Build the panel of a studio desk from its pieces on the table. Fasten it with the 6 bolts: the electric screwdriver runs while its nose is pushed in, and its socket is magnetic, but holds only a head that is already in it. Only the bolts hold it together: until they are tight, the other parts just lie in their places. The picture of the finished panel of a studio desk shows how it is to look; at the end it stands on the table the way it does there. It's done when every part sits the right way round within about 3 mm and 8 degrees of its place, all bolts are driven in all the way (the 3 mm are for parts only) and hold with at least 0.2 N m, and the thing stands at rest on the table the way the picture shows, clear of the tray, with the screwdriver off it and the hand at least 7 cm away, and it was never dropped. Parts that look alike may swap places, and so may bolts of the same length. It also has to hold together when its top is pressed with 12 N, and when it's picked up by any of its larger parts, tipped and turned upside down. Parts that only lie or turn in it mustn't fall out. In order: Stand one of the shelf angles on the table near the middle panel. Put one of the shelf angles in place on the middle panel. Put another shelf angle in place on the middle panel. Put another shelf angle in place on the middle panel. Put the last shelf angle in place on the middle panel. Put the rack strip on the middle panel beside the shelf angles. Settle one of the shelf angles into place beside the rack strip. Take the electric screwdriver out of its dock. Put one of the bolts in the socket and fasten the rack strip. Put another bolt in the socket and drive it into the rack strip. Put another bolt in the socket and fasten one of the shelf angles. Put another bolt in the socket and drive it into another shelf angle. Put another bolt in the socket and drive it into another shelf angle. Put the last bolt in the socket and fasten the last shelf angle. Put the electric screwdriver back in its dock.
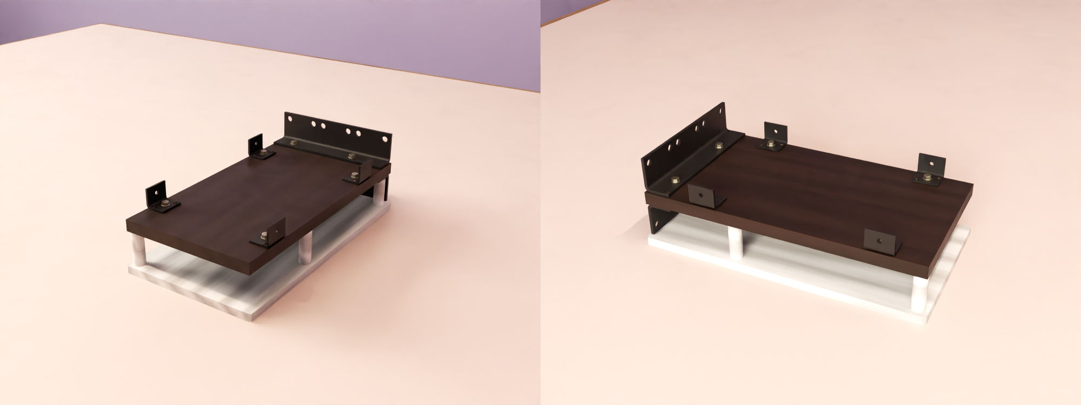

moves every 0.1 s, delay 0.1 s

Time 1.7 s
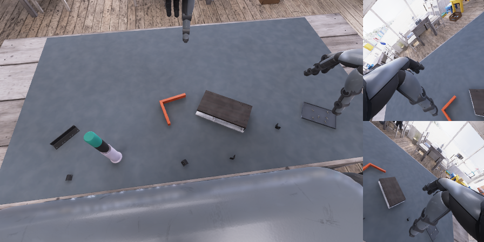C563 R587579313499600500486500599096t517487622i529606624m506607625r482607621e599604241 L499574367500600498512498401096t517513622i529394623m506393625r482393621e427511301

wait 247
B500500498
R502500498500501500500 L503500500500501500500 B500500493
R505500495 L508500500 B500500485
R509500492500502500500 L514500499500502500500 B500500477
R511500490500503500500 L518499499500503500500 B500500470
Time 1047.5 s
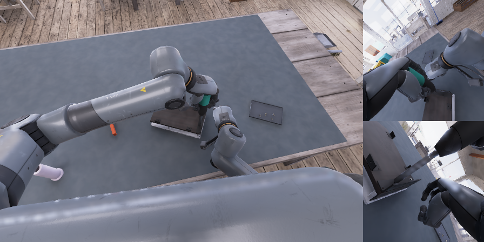C563 R541656331526592529483475595003t518532607i525560609m506544575r487540566e587608225 L517616327500600498407499464025t517474623i525432625m506432624r486439621e414588285

R499485499499500505500
R498477498497500510500t500496500i501504500
R496477498494501518500t500491501i501510501
R495481498492501524500t500485500i502515500
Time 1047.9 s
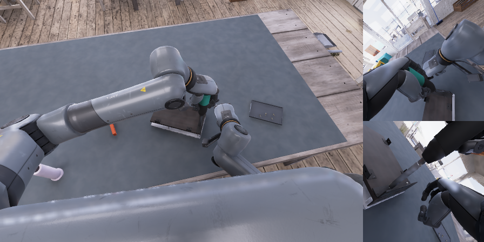C563 R540649330515595526485476596006t518531607i525562609m506544575r487540566e590606223 L517616327500600498407499464025t517474623i525432625m506432624r486439621e414588285

R494483498491501526500i501513500e515491500
R494483498491501527500t500491500
R494484499491501527500t500496500
R493485499491501527500
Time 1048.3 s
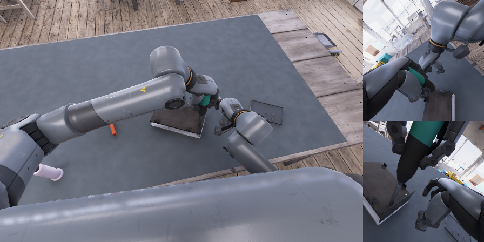C563 R536641329477596513495485599028t518516608i527577609m506544575r487540566e596602223 L517616327500600498407499464025t517474623i525432625m506432624r486439621e414588285

R493485498491501527500
R494486498491501526500
R493486499491501526500
R493487498490502527500
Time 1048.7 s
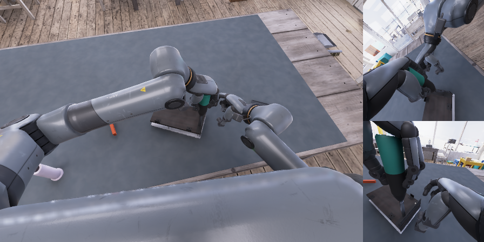C563 R532634329441581502500498600029t518516608i527577609m506544575r487540566e602597224 L517616327500600498407499464025t517474623i525432625m506432624r486439621e414588285

R493487497490502527500
R491488497491501527500
R488489497491501526500
R486492497492501523500
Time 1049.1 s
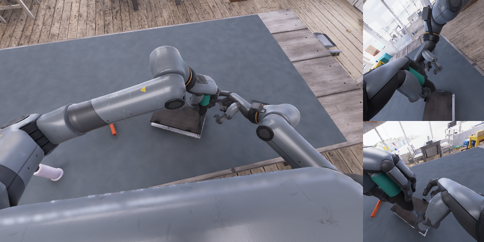C563 R528627327414550494500512599029t518516608i527577609m506544575r487540566e607592225 L517616327500600498407499464025t517474623i525432625m506432624r486439621e414588285

R482498497495500514500
R480503497498500506500
R481505497
R485505498
